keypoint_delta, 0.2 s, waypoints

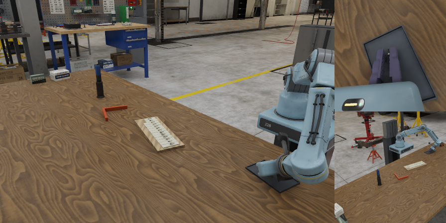R 348 527 741, -20 59 78, 97 0 25, 10. Base. Camera 551, 0 40 92, 100 0 0

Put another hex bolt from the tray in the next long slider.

R501505500498500500498500500 B500500500
